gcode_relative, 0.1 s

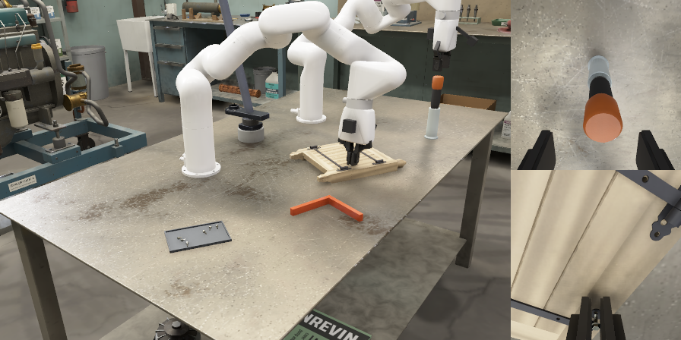R 480 -98 64, 0 -14 -99, 100 -5 1, 6. L 556 384 271, 0 0 -100, -2 -100 0, 62. Camera 1088 -1303 596, -58 71 -39, 78 62 -3

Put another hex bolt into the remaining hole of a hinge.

T1 G91 G1 X0.0 Y0.6 Z-1.4 A-0.3 B0.4 C0.0 S0.1
